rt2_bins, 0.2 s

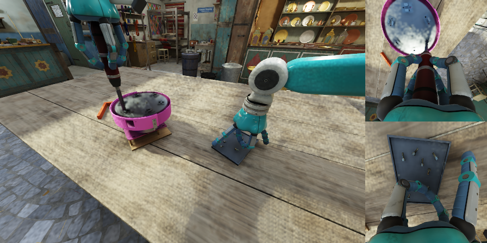R 458 -142 23, 0 0 -100, -99 -17 0, 0, tips 0 -5 111, 83 0 118, 0 6 111, -86 0 117. L 450 222 257, 0 6 -100, -60 -80 -5, 23, tips 0 18 122, 20 0 122, 0 -18 122, -17 0 123. Base. Head 7 37. Camera 162 11 316, 80 10 -60, 13 -99 0

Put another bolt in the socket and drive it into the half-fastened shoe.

0 128 128 128 128 128 128 254 128 128 128 127 128 129 128 128 128 128 128 128 128 128 128 128 128 128 239 128 127 127 127 128 126 127 128 128 128 128 128 128 128 128 128 128
